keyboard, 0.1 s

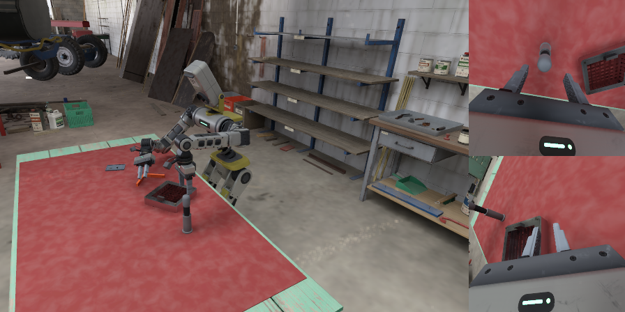R -471 784 1470, 4 58 -81, -89 39 23, 26. L -191 669 1160, 0 100 0, -53 0 85, 70. Base. Camera 894, 1 40 91, 100 -3 0

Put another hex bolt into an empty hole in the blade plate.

R> a12 r1 w16 i3 e4 l5
